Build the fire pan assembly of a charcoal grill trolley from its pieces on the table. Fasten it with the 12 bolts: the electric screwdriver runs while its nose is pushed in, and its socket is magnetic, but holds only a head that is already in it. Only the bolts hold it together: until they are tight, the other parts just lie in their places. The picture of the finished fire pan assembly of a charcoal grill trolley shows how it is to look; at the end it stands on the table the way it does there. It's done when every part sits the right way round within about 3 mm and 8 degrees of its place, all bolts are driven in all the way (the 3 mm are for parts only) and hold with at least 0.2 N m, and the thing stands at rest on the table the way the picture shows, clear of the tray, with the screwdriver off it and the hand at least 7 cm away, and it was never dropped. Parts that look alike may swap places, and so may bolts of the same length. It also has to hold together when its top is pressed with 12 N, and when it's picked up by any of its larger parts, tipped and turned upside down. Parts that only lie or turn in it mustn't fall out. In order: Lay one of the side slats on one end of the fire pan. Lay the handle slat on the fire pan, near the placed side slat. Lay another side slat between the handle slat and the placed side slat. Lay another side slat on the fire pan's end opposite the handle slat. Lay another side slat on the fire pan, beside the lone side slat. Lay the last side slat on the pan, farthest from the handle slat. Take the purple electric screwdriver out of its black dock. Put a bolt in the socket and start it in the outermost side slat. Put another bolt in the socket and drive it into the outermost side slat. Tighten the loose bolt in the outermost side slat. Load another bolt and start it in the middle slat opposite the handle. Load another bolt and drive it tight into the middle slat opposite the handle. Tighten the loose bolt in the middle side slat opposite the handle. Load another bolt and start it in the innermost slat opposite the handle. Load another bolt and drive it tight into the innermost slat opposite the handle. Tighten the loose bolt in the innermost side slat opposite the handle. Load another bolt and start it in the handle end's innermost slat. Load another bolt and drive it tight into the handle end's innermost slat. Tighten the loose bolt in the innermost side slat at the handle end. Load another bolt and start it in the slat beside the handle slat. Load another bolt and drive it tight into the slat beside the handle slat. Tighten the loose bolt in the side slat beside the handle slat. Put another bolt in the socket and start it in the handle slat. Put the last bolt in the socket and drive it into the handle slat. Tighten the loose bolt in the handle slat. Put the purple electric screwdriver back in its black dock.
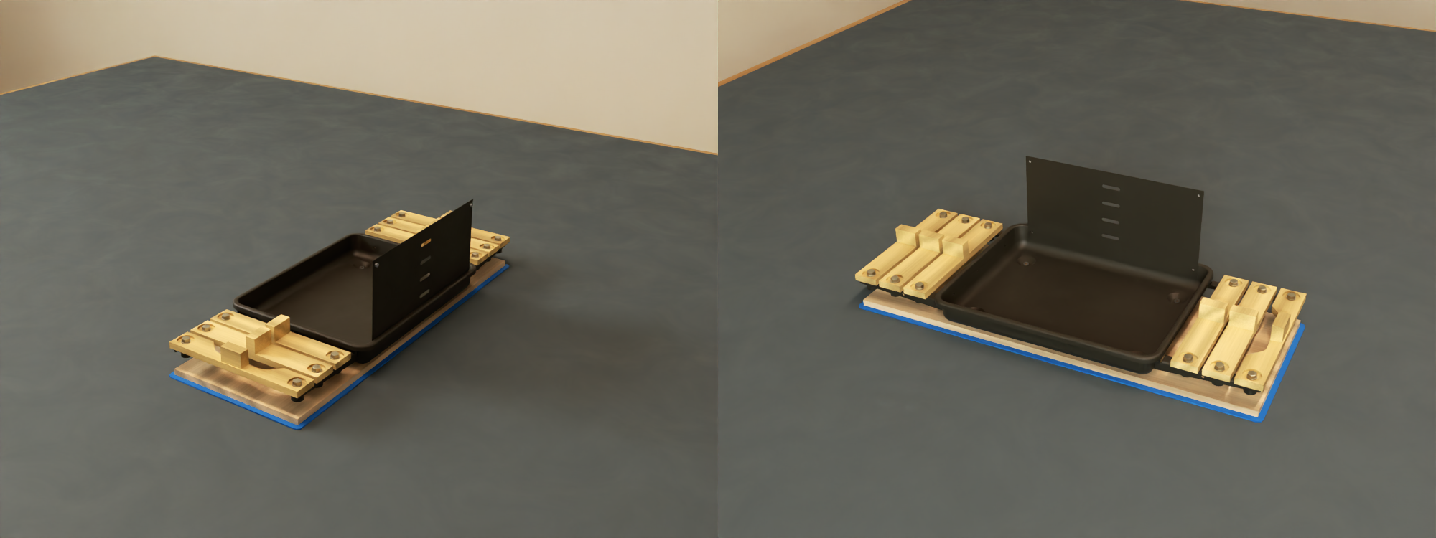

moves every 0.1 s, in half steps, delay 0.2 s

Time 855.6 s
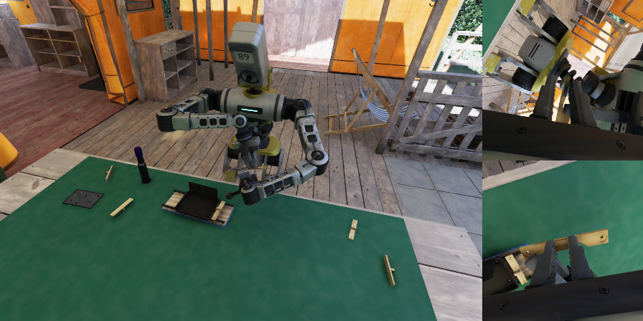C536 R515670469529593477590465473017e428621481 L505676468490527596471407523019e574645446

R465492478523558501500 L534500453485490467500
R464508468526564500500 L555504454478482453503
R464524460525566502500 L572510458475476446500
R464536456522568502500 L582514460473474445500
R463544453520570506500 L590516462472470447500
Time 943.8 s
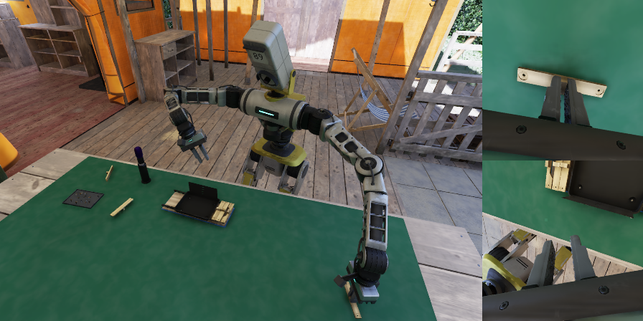C536 R462666473543590490410541488022e418621547 L595716352501600500500500600007e609631416

R462470504509500539500 L489430517
R456464505511500547500 L477418533
R453460503511500547500 L465418544
R458464502509500534500 L458422552
R468472501505500518500 L455426557502500501500
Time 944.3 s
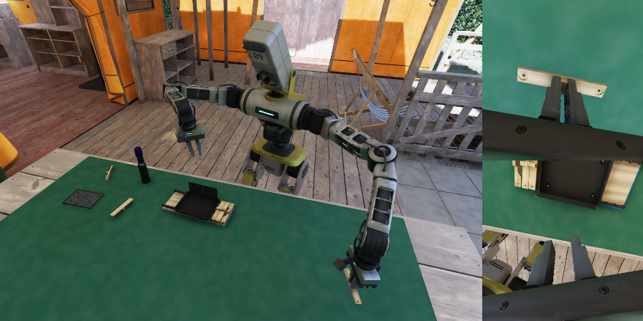C536 R453658474512599497401512490022e419614542 L591699357501600499500501600007e617622419

R482484503 L455430557
R493492500 L455430557
L455432557
L451434559
R502500501499500502500 L453434560
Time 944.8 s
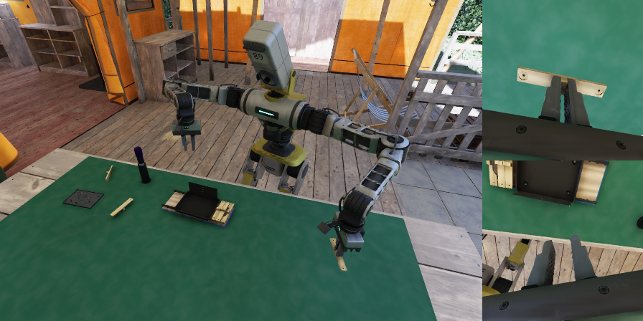C536 R447652474500600500400500491022e420609540 L579678372500600499500501600007e627616425

L454432561e501478506
L455434559
L454434554
L462446542502500501500
L473462528
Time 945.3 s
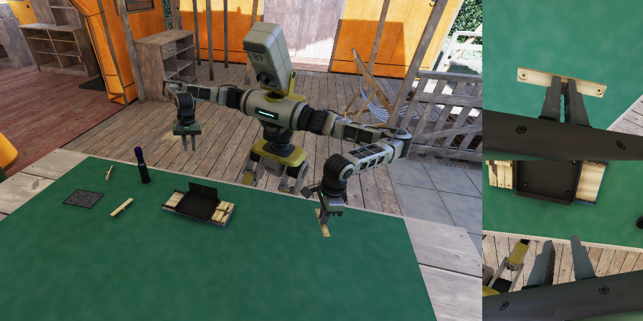C536 R447652474500600500400500491022e420610540 L567660389500600499500501600007e628612427

R500502500 L485478516
hold
hold
hold
hold
hold
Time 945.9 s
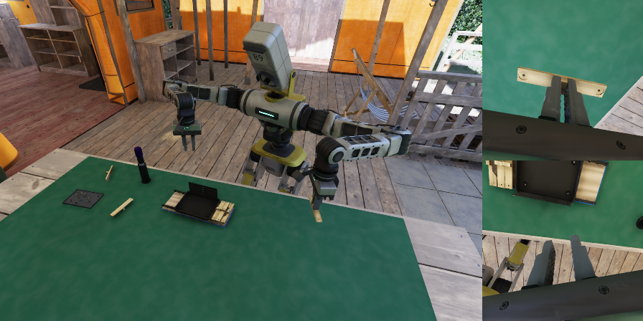C536 R447653474500600500400500491022e420610540 L562653394500600500500500600007e626609426

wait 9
L497500501 B499500497
R497500505 L491500499 B497500491
R491500514500504500500 L482500498500504500500 B495500483
R489500521500506500500 L473498497500506500500 B493500474
R488500526500506500500 L468498499500506500500 B490500466
R488498526500508500500 L465500499498508499500 B488501458
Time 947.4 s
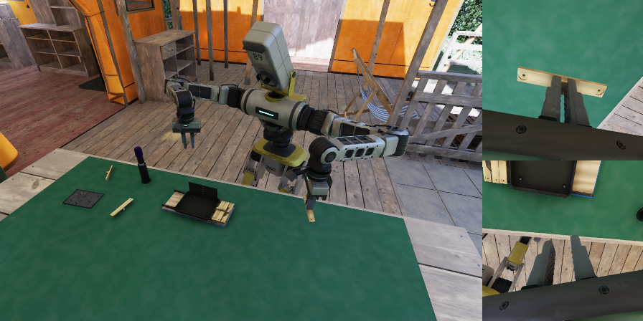C536 R445653481500600500400500496022e421610546 L556653395500600500505500600007e623608424

R490498527500508500500 L467500500497508501500 B486501451
R491500525500506500500 L468500501499506502500 B485501445
R492500523500506500500 L471500505500506500500 B483501439
R495500523500506500500 L472500506500506500500 B481501434
R498500522500504500500 L477500507500506500500 B479501429
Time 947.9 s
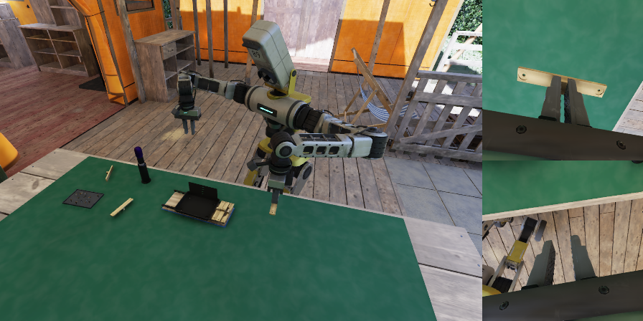C536 R441653509500600500402500518022e431611579 L530653401500600500526500596007e601605416

R498498518500504500500 L480498506 B479501425
R499498516500504500500 L482498505500504500500 B478502422
R500500512500504500500 L487500506 B477502420
R502500508 L492500505499502502500 B477502419
R503500507 L494500506 B477502419
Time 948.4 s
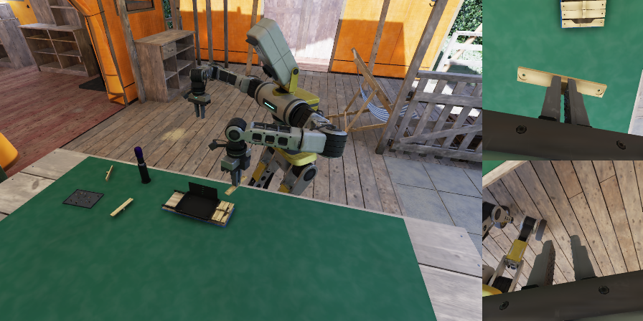C536 R450653556500600500414500551022e459612622 L495653424501600500559500581007e569603414

L496500502500502500500 B477502419
B478501420
L501500498 B478501422
R498500496 L505502496502498501500 B479501425
R496500491501498498500 L508500491 B480502429
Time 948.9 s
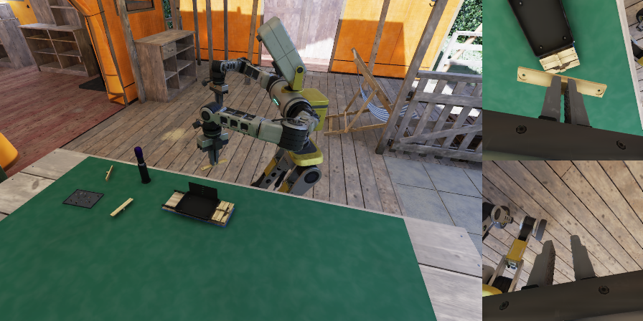C536 R472653594499600500434500575022e502613654 L473653454500600499581500558007e541603422

R494500487 L509500486500496500500 B481501434
R491500485500496500500 L509500482 B483501440
R490500486 L512500481500496500500 B484501446
R488500485500496500500e485490490 L513500480500494500500e517498487 B486501452
R487500483500494500500 L512500477500494500500 B488500458
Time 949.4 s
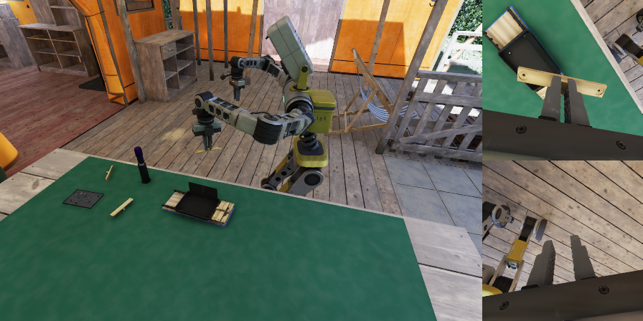C536 R497653616500600500453500589022e541612667 L466653479500600500593500538007e523604433

R486500481500492500500 L512500477500494500500 B491500466
R483502482500494500500 L513502473500494500500 B493500474
R481500478500494500500 L515500469500494500500 B495500483
R479500477500492500500 L515500469500492500500 B497500491
R481500478500492500500 L515500469500492500500 B501500497
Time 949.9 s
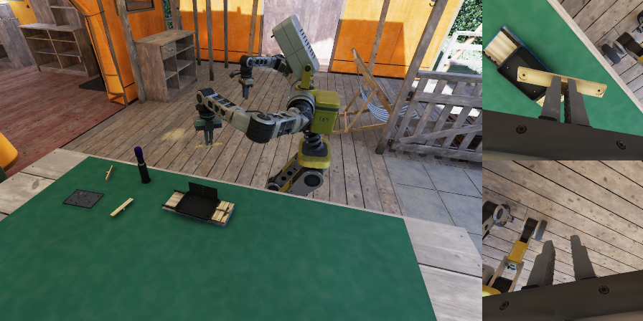C536 R508653621500600500461500592022e560611669 L466653488500600500595500531007e517605437

R483500482500494500500 L513502473501494498500 B507500500
R487500487500496500500 L507502481501496498500 B515500500
L503500492 B522500500
R496502500 L501500498 B529500500
L500500500 B536500500
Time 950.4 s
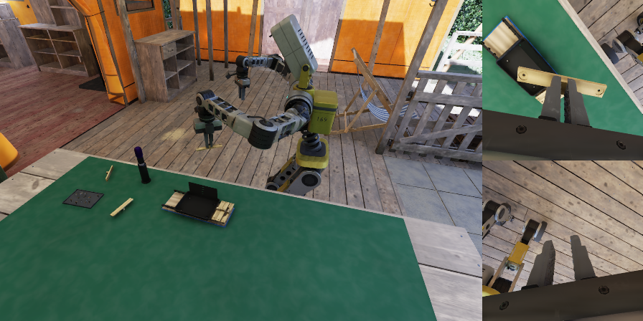C536 R501652618500600500456500590022e554610667 L466653483500600500594500535007e519609434

R498500499 B542500500
B548500499
B553500499
B558500500
B562500500
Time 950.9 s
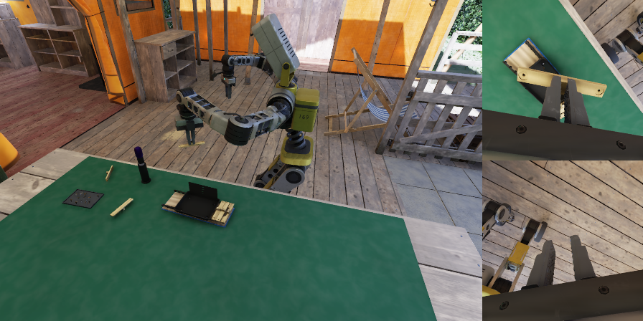C536 R482652623500600500457500590022e533610672 L447653487500600500594500535007e499609439

B566500500
B568500499
B569500499
B570500500
B571500500
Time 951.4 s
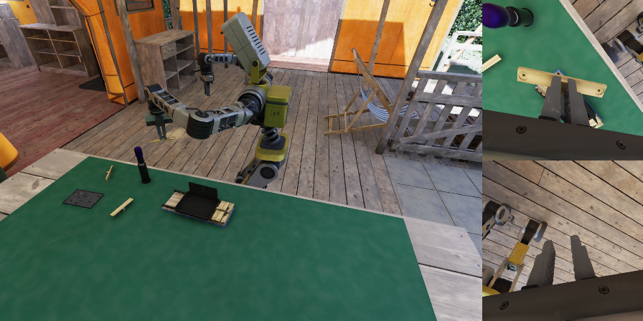C536 R444653633500600500457500590022e500610681 L409653498500600500594500535007e465609447

B570500500
B569500499
B566500499
B563500500
B559500500
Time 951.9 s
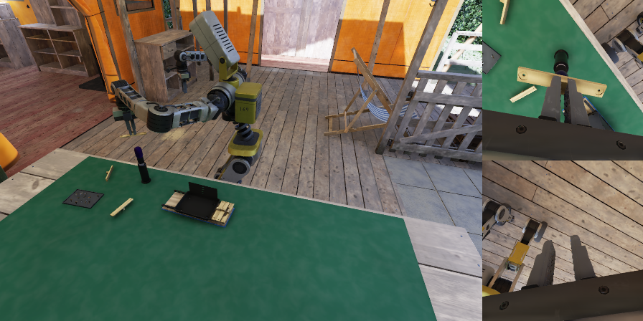C536 R407652643500600500457500590022e463610690 L372653507500600500594500535007e427609457

B555500500
B550500500
B544500500
B538500499
B532500499
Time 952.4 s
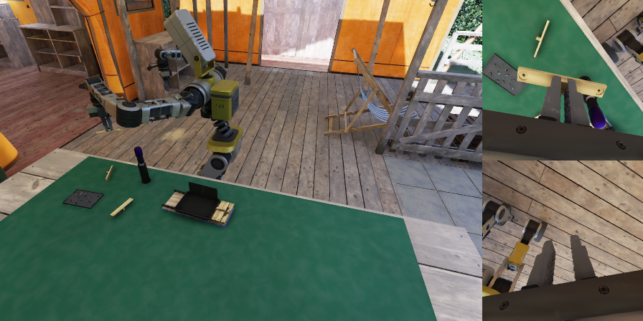C536 R377653651500600500457500590022e432610698 L342653515500600500594500535007e396609466

B525500500
B517500500
B509500500
B503500501
R499500497500498500500 L505500496499498502500 B501500505
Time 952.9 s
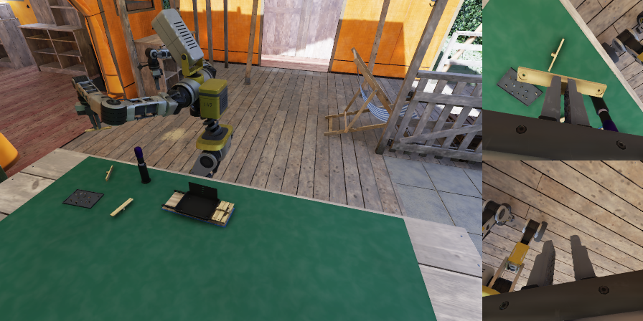C536 R364653654500600500457500590022e417610703 L328653519500600500594500535007e381609470

R495500492 L506500490 B501500512
R490500486500496500500 L509500482500496500500 B502500519
R486500484500494500500 L512500477501494498500 B502500526
R486500481500494500500 L513500475500494500500 B503500532
R487500480500494500500 L515500476500494500500 B504500538
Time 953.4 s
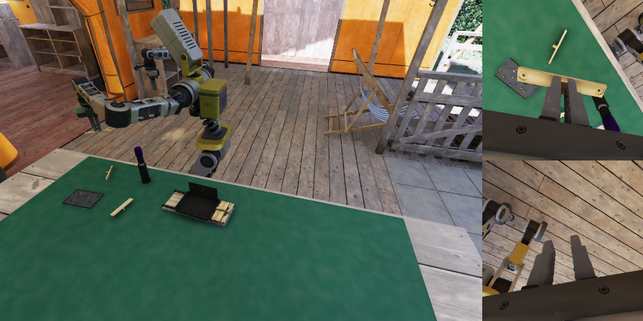C536 R359653649500600500451500587022e410610701 L332653512500600500591500541007e385610467

R488500481502494501500 L516500479500494500500 B505500544
R488500481502494501500 L516500479500494500500 B505500551
R490500482500494500500 L517500480498494499500 B505500556
R493500481 L516500482500494500500 B505501561
R495500482500496500500 L516500486500496500500 B506501565
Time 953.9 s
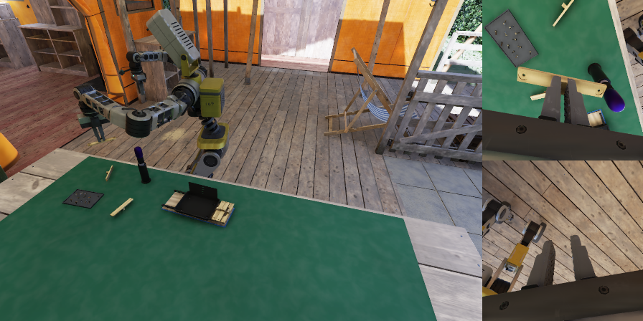C536 R343653628500600500433500574022e385609690 L348653488500600500580500560007e407613456

R495500482500494500500 L516500486500496500500 B507500569
R494500487 L514500490 B507500573
R496500488499496502500 L514500492501496498500 B507500576
R499498487 L514500492 B507501578
R500500488500498500500 L513500494500498500500 B507501580
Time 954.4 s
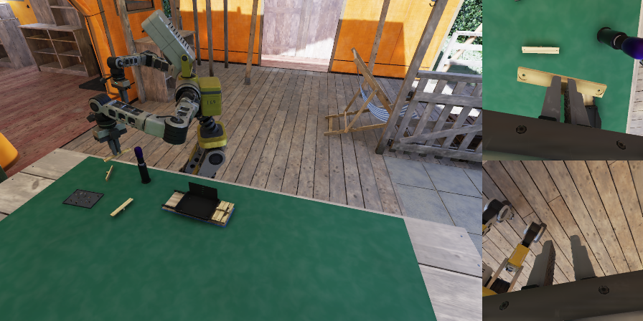C536 R330653595500600500414500551022e354609666 L377653463500600500558500581007e442616450

R501500491500498500500 L509500496498498499500 B507501582
R502500494500498500500 L508500498 B508500583
R500500496 L506500499500498500500 B508500584
B508501583
B508501582
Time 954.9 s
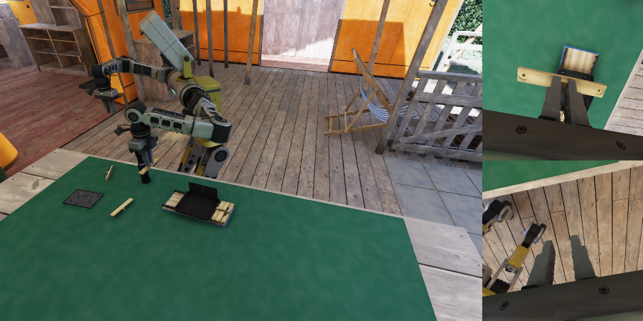C536 R328653560500600500403500522022e328609631 L412653448500600500532500595007e480618456

L498500499 B507501581
R498500503 L496500500 B507500579
R497500508e501494510 L493500500500502500500 B507500576
R495500508500502500500 L488500500 B507500572
R495498508500504500500 L487498499500502500500 B506501569
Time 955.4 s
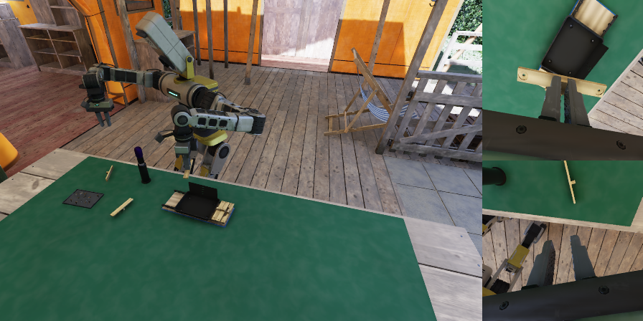C536 R336653524500600500400500491022e314609592 L450653444500600500500500600007e514618472

R494498510 L488500497500504500500 B506501565
R494500510500504500500 L488500497500504500500 B506500561
R491502511 L484500495500504500500 B505500555
R487502513500504500500 L481500493500504500500 B504500550
R487500513500504500500 L479500492500504500500 B504500544
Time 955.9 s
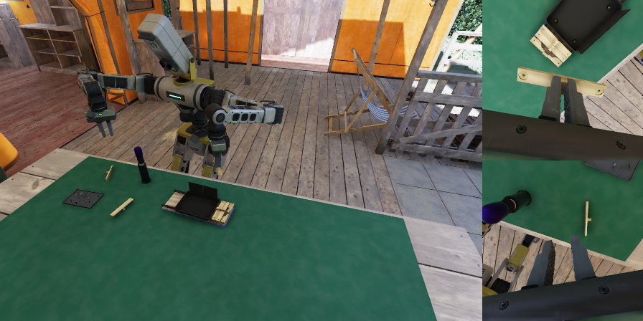C536 R351653498500600500406500467022e311608560 L481653449500600500475500597007e534617491

R487498513500504500500 L478500491500504500500 B504500539
R484500514498506499500 L479500489500506500500 B503500532
R486500515500506500500 L479500489500506500500e488480485 B502500525
R483500515500506500500 L476498489500506500500 B502500518
R481500514500506500500 L475498487498506499500 B501500512
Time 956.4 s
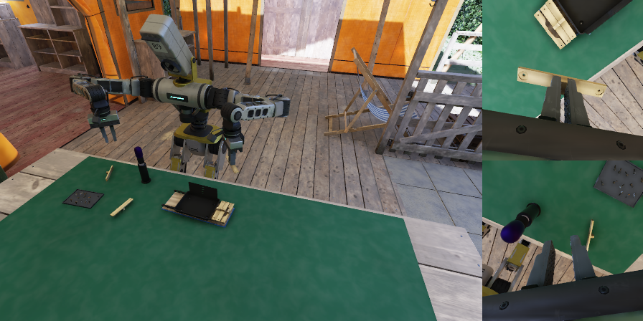C536 R358653489500600500410500457022e311609543 L493653453500600500465500594007e542614503

R481502514500506500500 L474502486500506500500
R485500516500506500500 L476500489500506500500
R487500513 L482500491500504500500
R491500506500502500500 L488500493500502500500
R496500502500502500500 L495500497
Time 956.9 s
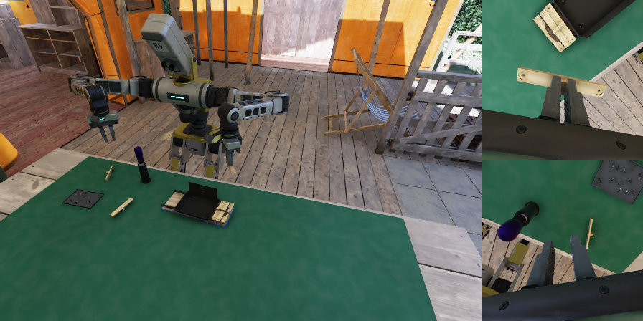C536 R356653490500600500409500459022e309609544 L490653451500600500467500595007e541609501

hold
hold
hold
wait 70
R496510500 L492500502500494500500
R490526501504502500490 L479502503500482500500
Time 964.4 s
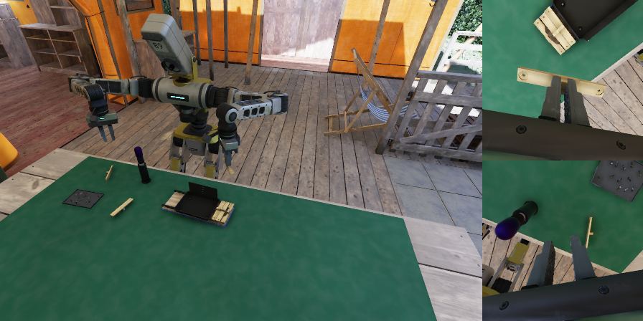C536 R355653491500600500408500460022e309609545 L489653450500600500468500595007e540609500

R480546502509506501500 L461504506500466500500
R471564501512508503500 L447506509500450500500
R463576503517510503500 L441508510500438500500
R458580502521514504500 L443512509500432500500
R456582503522516507500 L446516506499430502500e473482476
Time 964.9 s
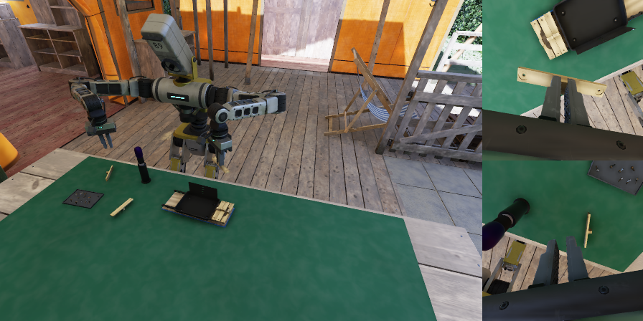C536 R350664491499600508407502464012e308613545 L480654452500600500441500581007e537607497

R457582501523514508500 L450518504499430502500
R458584502523514508500 L450518504501430503500
R459584505523514508500 L450522504502430501500
R462584507521514508500 L452522505500430500500
R466586509518512509500 L452524508500430500500e466486479
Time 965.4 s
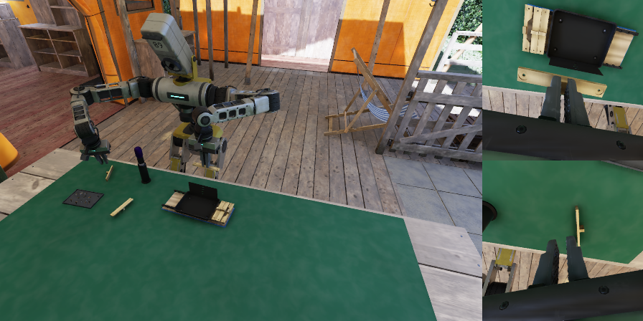C536 R338687492496595530402503479012e309622540 L465659454500600500404499527007e529603490

R475576513512508507500 L452526508500430500500
R485560516 L454528506500430500500
R492544516 L455530507502430501500
R496532514 L455532507501430503500
R497518508 L455536507499430502500e458494480
